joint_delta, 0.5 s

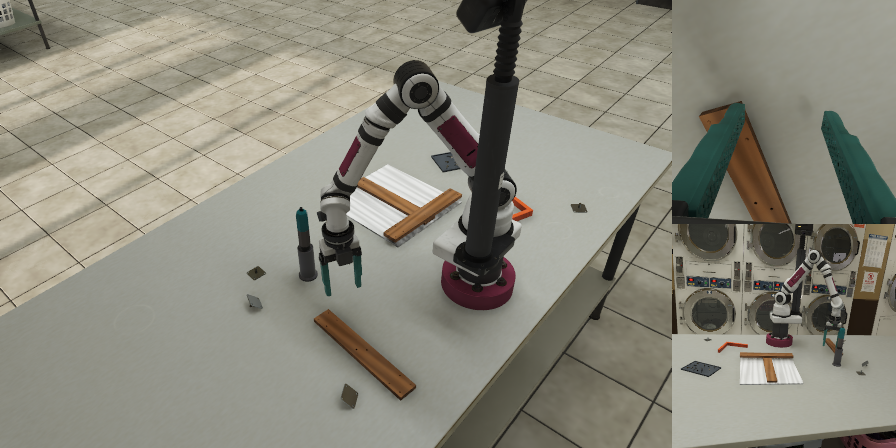R joints -51 29 123 -7 34 -111, 201 256 61, -3 0 -100, -48 -88 2, 62. Camera -442 906 975, 55 -55 -62, -73 -68 -5

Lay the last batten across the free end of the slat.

R296535482493466560500
